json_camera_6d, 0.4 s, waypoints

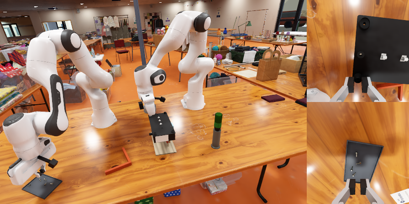R -504 314 759, 8 90 43, -21 44 -87, 9. L -23 66 1029, 16 88 44, 24 40 -88, 13. Camera 651, -7 -90 -43
{"right": {"position": [-0.504, 0.314, 0.759], "rotation": [0.975, 0.025, -0.223, -0.211, 0.436, -0.875], "gripper": 0.009}, "left": {"position": [-0.023, 0.066, 1.029], "rotation": [0.958, -0.249, 0.143, 0.237, 0.401, -0.885], "gripper": 0.013}}

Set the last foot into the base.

{"right": {"position": [-0.504, 0.314, 0.759], "rotation": [0.975, 0.025, -0.223, -0.211, 0.436, -0.875], "gripper": 0.009}, "left": {"position": [-0.023, 0.066, 1.029], "rotation": [0.958, -0.248, 0.144, 0.237, 0.402, -0.885], "gripper": 0.028}}
